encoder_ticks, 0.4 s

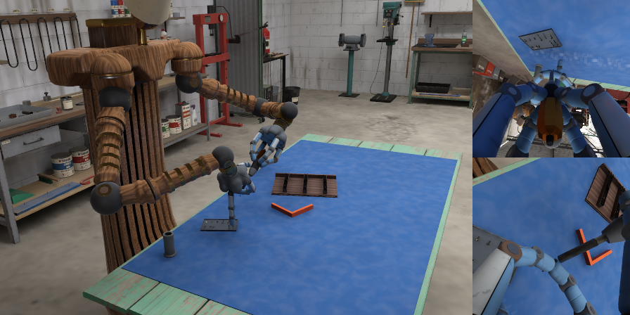R joints 60 56 -93 121 86 -74 47, 520 -40 139, -11 63 -77, 98 17 0, 0, tips 0 -7 162, 129 0 170, 0 7 162, -136 0 166. L joints 66 65 -89 119 108 -68 -86, 540 84 239, -13 -79 -60, 61 41 -68, 24, tips 0 20 179, 22 0 178, 0 -24 179, -22 0 179. Torso joints 312. Base. Camera 1338 -1448 866, -48 81 -33, 87 50 -3
2732,2688,985,3420,3022,1206,2583,0,0,-7,162,129,0,170,0,7,162,-136,0,166,2797,2782,1032,3398,3281,1277,1072,24,0,20,179,22,0,178,0,-24,179,-22,0,179,312,0,0,2048

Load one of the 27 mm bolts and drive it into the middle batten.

2731,2689,987,3421,3023,1206,2584,0,0,-6,161,129,0,170,0,4,160,-137,0,165,2798,2781,1033,3398,3282,1277,1070,10,-4,-5,164,-6,0,161,-2,12,156,15,1,153,312,0,0,2048
